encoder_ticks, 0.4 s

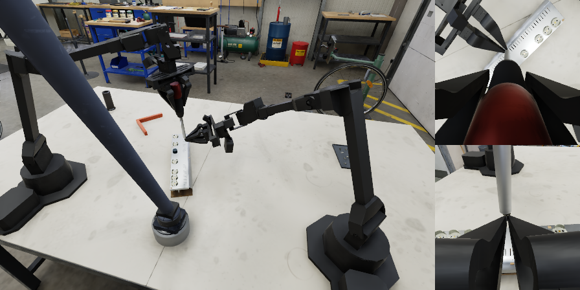R joints 50 28 96 86 56 63, 270 44 120, -36 86 -37, 92 39 0, 2. L joints 62 16 63 3 96 125, 264 66 255, 0 -9 -100, -88 46 -4, 34. Camera -310 -211 571, 77 20 -60, 26 -97 1
2618,2369,3141,3022,2686,2760,2,2754,2232,2761,2077,3144,3466,34

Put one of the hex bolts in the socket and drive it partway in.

2618,2369,3140,3020,2686,2761,0,2754,2232,2761,2068,3139,3322,24
